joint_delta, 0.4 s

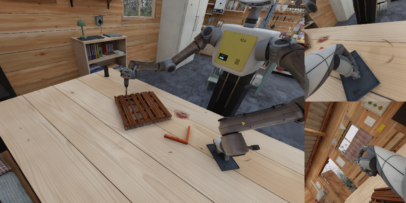R joints 30 28 7 64 134 -61 -14, 728 -256 235, 0 98 21, 93 -7 36, 0, tips 25 83 120, 26 84 99, 6 43 73, -12 36 67. L joints 64 58 -90 83 121 -76 -90, 515 358 5, -22 25 -94, 54 84 9, 0, tips 19 -44 122, 20 -56 123, 7 -47 79, -11 -44 70. Torso joints 727. Base. Camera 1104 475 605, -50 -65 -57, -83 55 9

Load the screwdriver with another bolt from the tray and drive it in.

R501494506486505491496501t503513489i500494499m500501497r499502496 L502502501504501498504500t501494498i501504498m500500495r500500496 B500500500
